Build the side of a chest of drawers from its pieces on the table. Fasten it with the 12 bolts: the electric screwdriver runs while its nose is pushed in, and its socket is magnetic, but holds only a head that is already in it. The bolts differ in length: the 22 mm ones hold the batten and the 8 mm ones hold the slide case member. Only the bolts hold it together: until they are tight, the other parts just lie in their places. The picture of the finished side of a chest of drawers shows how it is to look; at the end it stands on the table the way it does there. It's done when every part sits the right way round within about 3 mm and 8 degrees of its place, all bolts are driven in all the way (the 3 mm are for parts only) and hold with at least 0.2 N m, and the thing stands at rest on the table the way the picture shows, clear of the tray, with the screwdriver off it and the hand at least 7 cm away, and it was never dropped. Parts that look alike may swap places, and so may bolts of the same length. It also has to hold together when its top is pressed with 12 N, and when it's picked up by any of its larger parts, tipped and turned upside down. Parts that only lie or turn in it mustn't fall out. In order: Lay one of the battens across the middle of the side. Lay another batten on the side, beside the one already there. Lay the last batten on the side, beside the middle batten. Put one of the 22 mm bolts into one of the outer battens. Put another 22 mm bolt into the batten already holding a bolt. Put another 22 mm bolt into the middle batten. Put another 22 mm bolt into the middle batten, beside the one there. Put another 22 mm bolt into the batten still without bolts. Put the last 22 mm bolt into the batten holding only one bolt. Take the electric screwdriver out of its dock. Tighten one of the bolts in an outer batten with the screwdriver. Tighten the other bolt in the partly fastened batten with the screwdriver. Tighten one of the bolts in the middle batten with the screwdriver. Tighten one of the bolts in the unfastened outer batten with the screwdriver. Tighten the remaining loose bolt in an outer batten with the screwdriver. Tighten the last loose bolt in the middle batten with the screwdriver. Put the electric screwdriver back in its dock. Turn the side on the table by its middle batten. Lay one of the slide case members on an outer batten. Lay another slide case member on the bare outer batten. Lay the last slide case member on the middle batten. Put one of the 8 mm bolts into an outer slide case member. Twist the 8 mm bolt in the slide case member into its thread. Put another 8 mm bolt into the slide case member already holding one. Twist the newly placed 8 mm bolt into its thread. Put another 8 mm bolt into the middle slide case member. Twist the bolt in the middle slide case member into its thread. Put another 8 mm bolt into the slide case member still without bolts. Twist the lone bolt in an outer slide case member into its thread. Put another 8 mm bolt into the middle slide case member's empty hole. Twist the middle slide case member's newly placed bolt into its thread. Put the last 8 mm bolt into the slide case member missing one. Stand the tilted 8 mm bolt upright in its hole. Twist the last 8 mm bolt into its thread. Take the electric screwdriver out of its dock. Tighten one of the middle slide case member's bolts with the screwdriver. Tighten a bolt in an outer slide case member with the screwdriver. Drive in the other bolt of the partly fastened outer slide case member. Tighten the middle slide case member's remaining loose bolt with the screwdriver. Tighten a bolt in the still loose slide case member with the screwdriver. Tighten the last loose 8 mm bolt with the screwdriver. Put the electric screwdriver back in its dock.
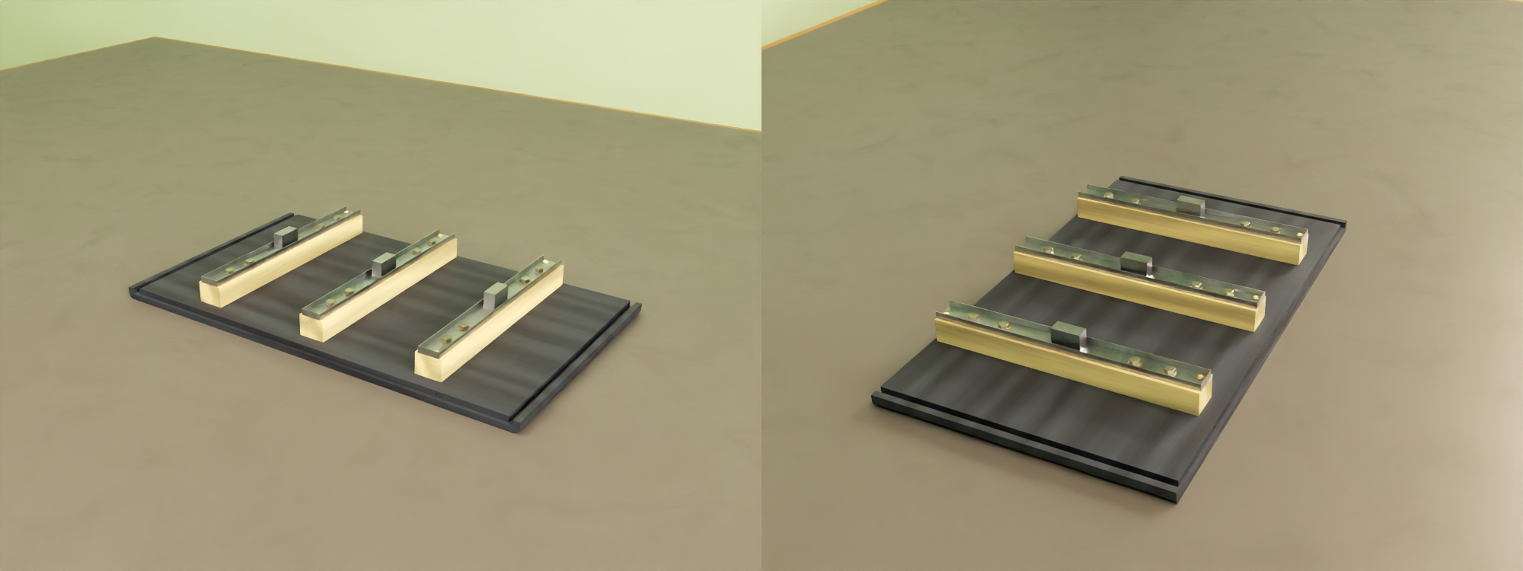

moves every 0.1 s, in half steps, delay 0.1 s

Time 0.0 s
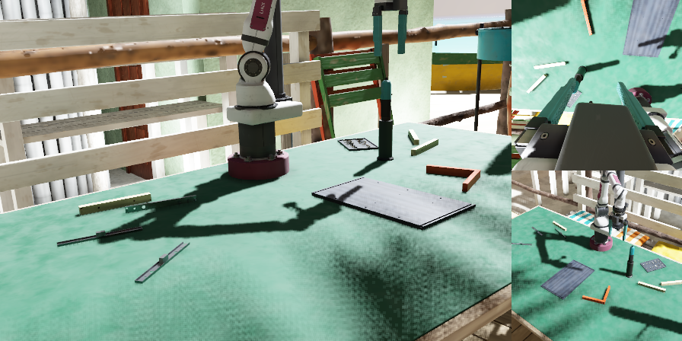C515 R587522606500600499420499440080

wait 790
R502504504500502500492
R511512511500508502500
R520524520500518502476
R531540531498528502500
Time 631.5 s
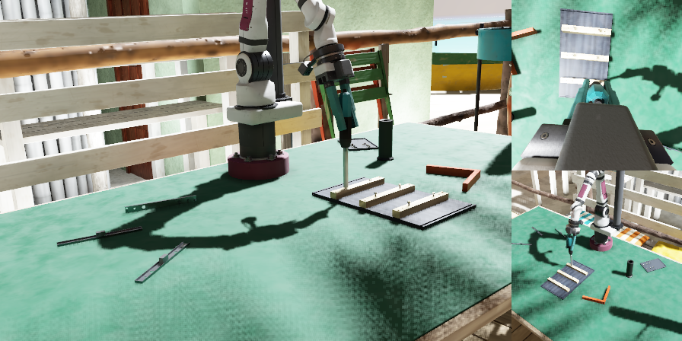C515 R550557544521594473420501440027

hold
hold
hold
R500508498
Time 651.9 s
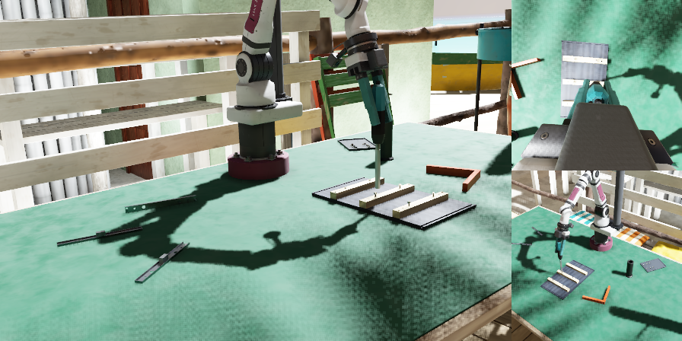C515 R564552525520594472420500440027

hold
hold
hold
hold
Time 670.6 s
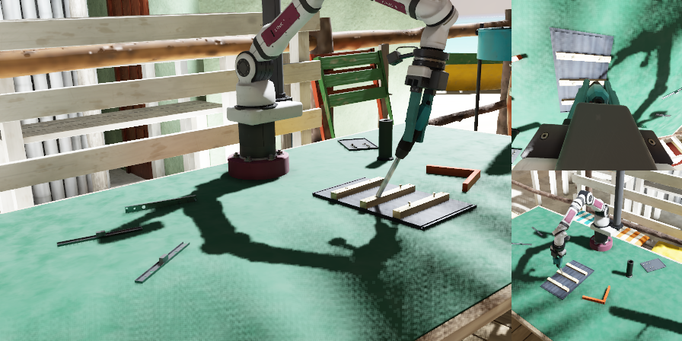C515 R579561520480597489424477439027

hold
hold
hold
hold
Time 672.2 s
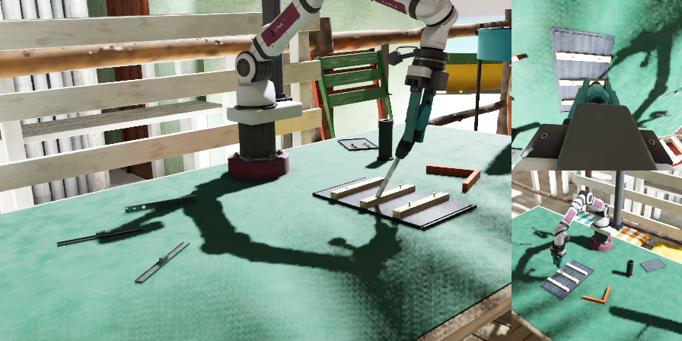C515 R579561520480597489424477439027

hold
hold
hold
hold
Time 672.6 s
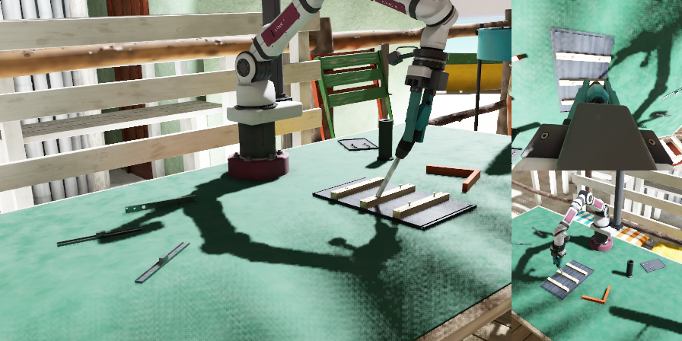C515 R579561520480597489424477439027

hold
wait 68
R504490498
R505478493498498496500
R502468486495498487500
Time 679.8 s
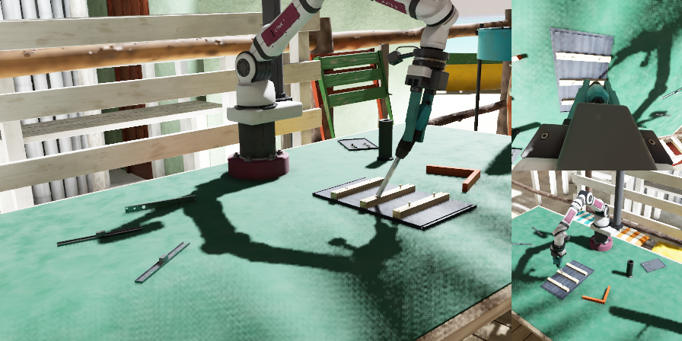C515 R579560520480597489424477439027

R499462474491496475500
R494462464488498465500
R490464461486498459500
R490474463484500463500
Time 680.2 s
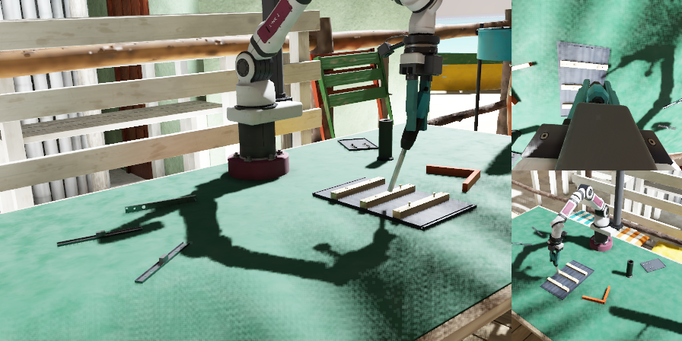C515 R579554514497599483423487438027

R493486471487502471500
R496500480492504483500
R497508490495502490500
hold
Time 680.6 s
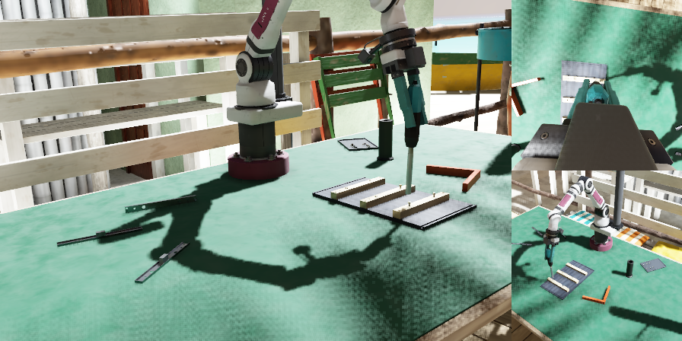C515 R578551508518595474421499439027

hold
hold
R500500500
hold
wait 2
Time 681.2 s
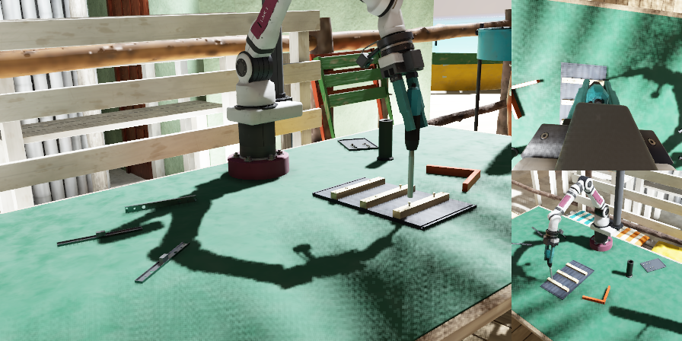C515 R578552508520594473421499439027

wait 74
R498504502
R497508506
R497508506
R498508504
R500508500
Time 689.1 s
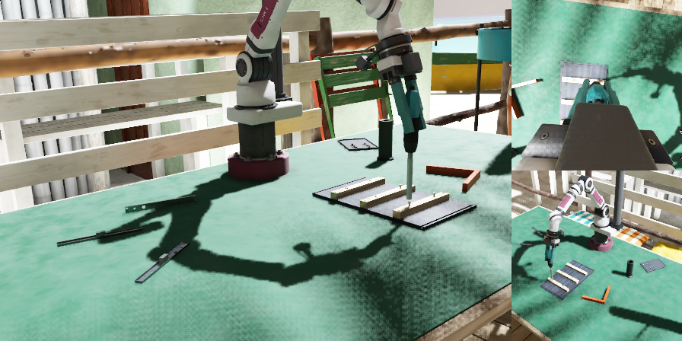C515 R577553508520594473421499439027

R500508498
hold
hold
hold
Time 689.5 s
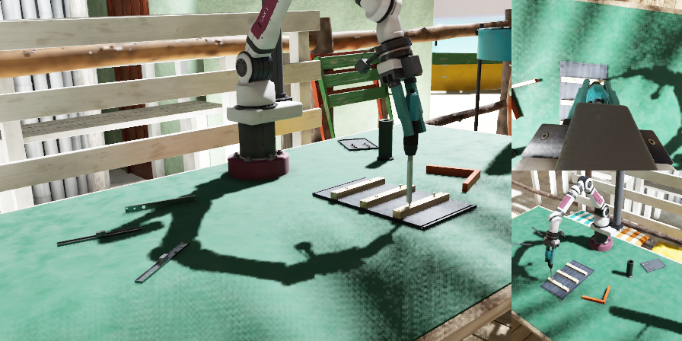C515 R577555509520594473421500439027

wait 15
R500506502
R500508502
R500508500
R498508500
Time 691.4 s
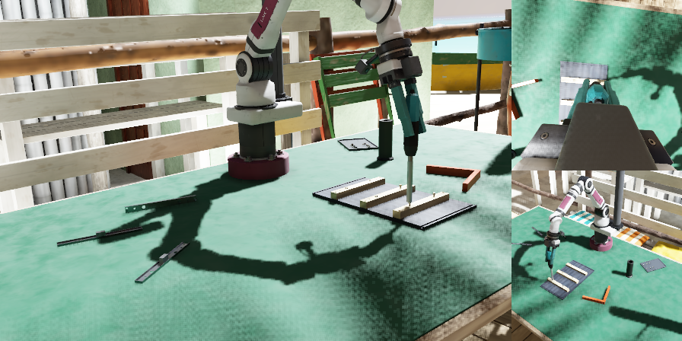C515 R577555509520594473421499439027

R498510500
hold
R500508498
hold
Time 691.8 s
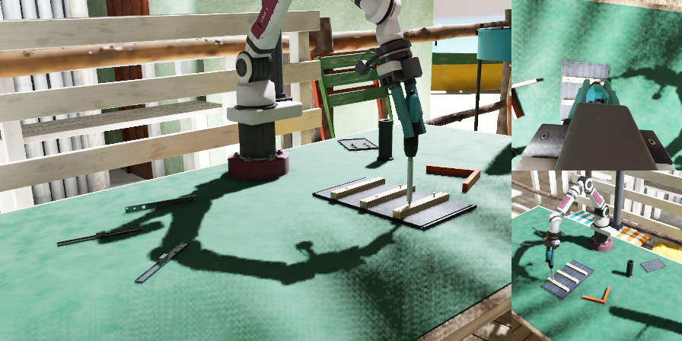C515 R577555509521594474421501439027

R496510500
hold
hold
hold
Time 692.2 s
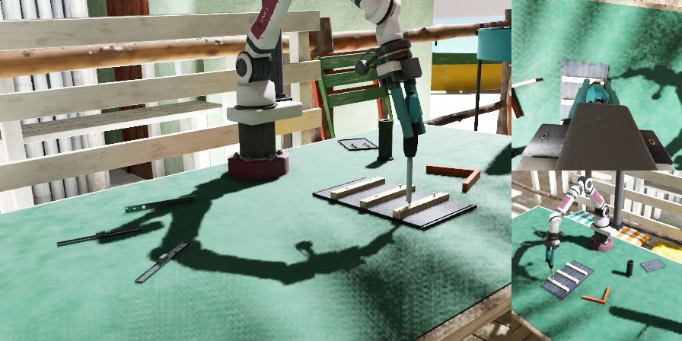C515 R577556509520594474421501439027

hold
hold
hold
hold
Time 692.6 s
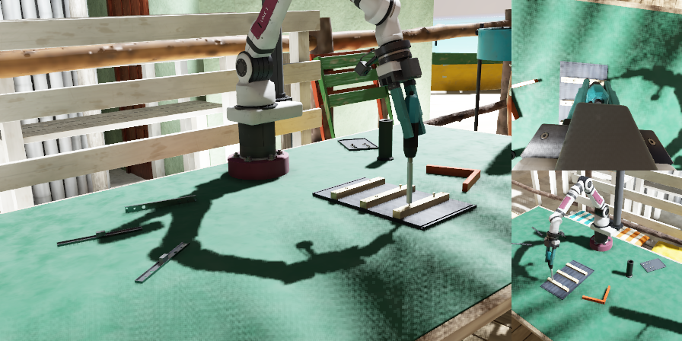C515 R577556509521594473421500439027

hold
hold
R498508500
R500508500
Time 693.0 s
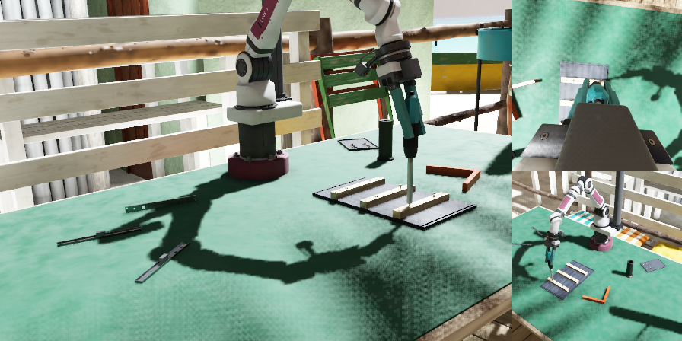C515 R577556509521594473421500439027

R500508500
hold
R498508500
hold
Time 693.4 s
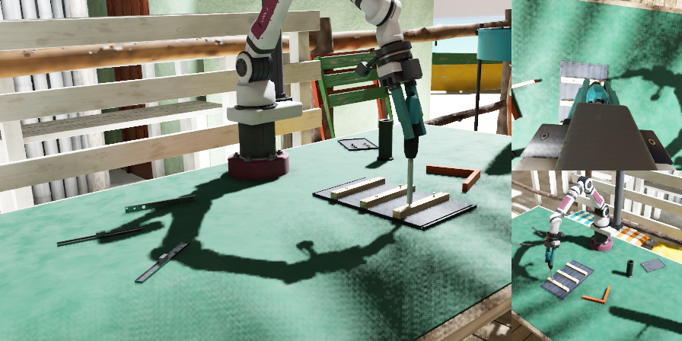C515 R577556509520594473421500439027

hold
hold
R498508500
hold
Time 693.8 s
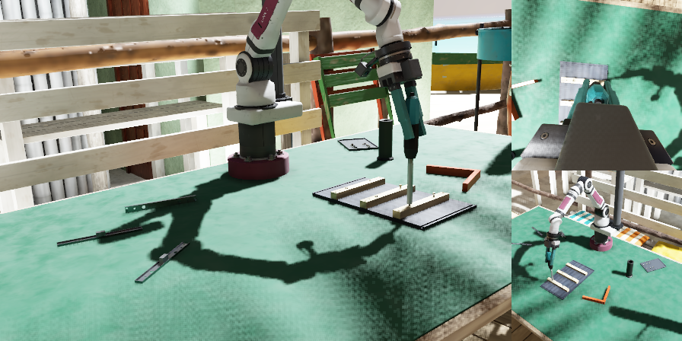C515 R577556509521594473421500439027

hold
R498508502
hold
hold
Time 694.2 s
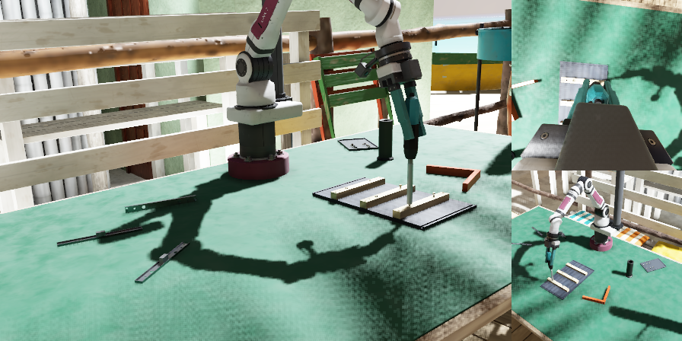C515 R577556509521594473421500439027

R498508500
hold
hold
R500508500
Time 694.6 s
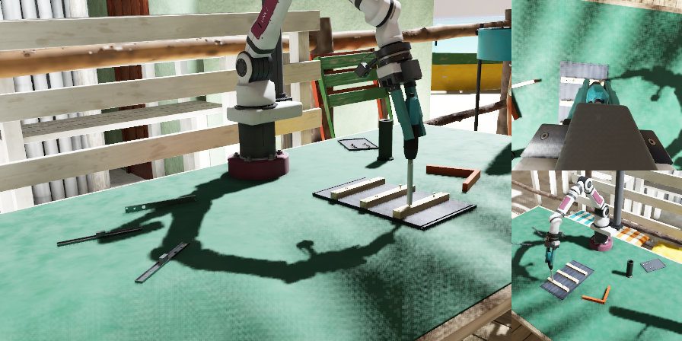C515 R577557509521594473421500439027

hold
hold
hold
R498508502
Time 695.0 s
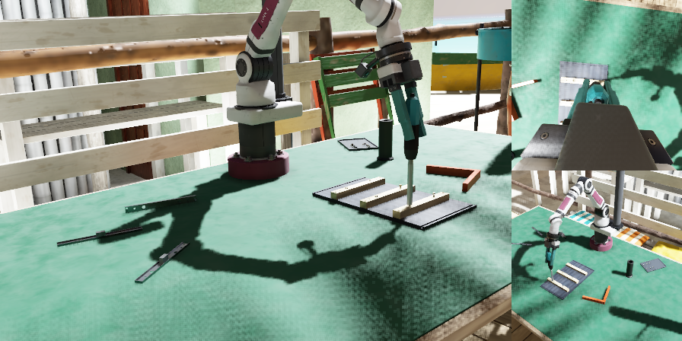C515 R577557509520594473421500439027

hold
R498508500
hold
hold
